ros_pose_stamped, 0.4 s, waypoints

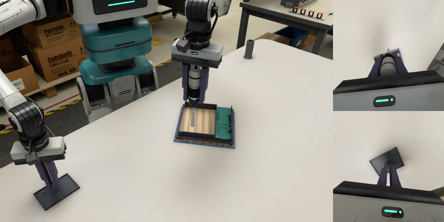R 509 -389 27, 0 0 -100, -30 -95 0, 9. L 572 58 239, 1 -1 -100, -75 -66 0, 37. Base. Camera 1157 -319 718, -71 35 -61, 45 89 -1
right_pose: {position: {x: 0.5089, y: -0.3892, z: 0.0271}, orientation: {x: -0.989, y: 0.151, z: 0.001, w: 0.001}}
right_gripper: {position: 0.0094}
left_pose: {position: {x: 0.5715, y: 0.0580, z: 0.2391}, orientation: {x: 0.911, y: -0.411, z: 0.006, w: 0.004}}
left_gripper: {position: 0.0368}
base: {forward: 0.0000, left: 0.0000, turn_left: 0.000}

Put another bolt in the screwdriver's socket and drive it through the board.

right_pose: {position: {x: 0.5090, y: -0.3881, z: 0.0172}, orientation: {x: -0.990, y: 0.139, z: -0.002, w: 0.000}}
right_gripper: {position: 0.0097}
left_pose: {position: {x: 0.5710, y: 0.0581, z: 0.2405}, orientation: {x: 0.911, y: -0.411, z: 0.006, w: 0.004}}
left_gripper: {position: 0.0203}
